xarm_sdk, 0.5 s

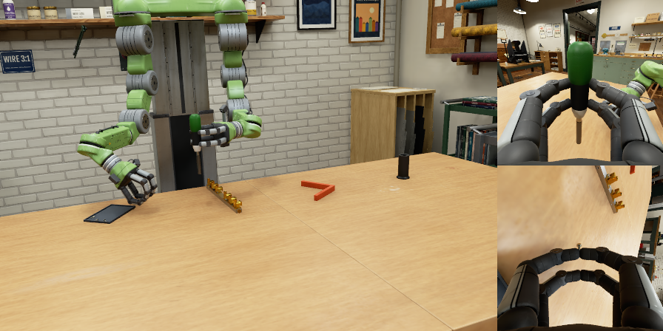R 510 -255 813, 43 61 -66, 54 41 73, 0, tips 18 -7 130, 18 6 130, -18 6 130, -18 -6 130. L 547 -96 998, 46 -89 1, -89 -46 -1, 21, tips 19 18 145, 18 -19 145, -18 -19 145, -18 18 145. Base. Camera 1858 -417 1242, -91 34 -25, 36 93 -5
right.set_servo_cartesian([509.6, -255.5, 813.2, 132.2, -8.5, 136.9])
right.set_gripper_position(0)
right.move_thumb(18.4, -7.0, 129.5)
right.move_index(18.4, 6.3, 129.7)
right.move_middle(-18.4, 5.7, 130.1)
right.move_ring(-18.4, -5.8, 130.0)
left.set_servo_cartesian([547.3, -96.5, 997.6, -35.6, -89.1, 153.2])
left.set_gripper_position(143)
left.move_thumb(18.8, 18.0, 145.1)
left.move_index(18.4, -19.3, 145.2)
left.move_middle(-18.4, -19.5, 145.2)
left.move_ring(-18.4, 18.3, 145.1)
base.move(0.0, 0.0, 0.0)

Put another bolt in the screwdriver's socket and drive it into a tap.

right.set_servo_cartesian([512.7, -223.9, 815.7, 125.3, -25.2, 127.4])
right.move_thumb(18.4, -3.5, 127.3)
right.move_index(18.4, -0.7, 125.5)
right.move_middle(-18.4, -1.9, 125.3)
right.move_ring(-18.4, 2.0, 125.4)
left.set_servo_cartesian([547.2, -96.6, 998.2, -36.1, -89.0, 153.7])
left.set_gripper_position(43)
left.move_thumb(18.6, -12.1, 129.0)
left.move_index(16.4, 24.7, 117.2)
left.move_middle(-20.4, 24.5, 117.2)
left.move_ring(-20.4, -24.8, 117.1)
base.move(0.1, 0.0, 0.0)
